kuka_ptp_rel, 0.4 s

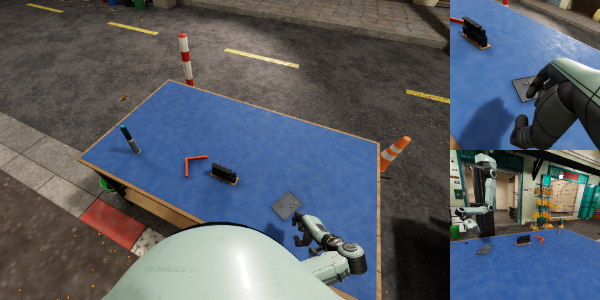R joints 78 5 88 42 -95 -58, 305 -328 107, 7 36 -93, 99 -17 1, 22, tips 22 28 129, 22 85 131, 8 52 90, -13 48 79. Torso joints 777. Base. Camera 104 -7 989, 61 -6 -79, -10 -100 0

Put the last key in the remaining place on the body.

PTP_REL {A1 8.88, A2 8.01, A3 -14.69, A4 -1.74, A5 -2.25, A6 -14.33}
GRIP(22.0)
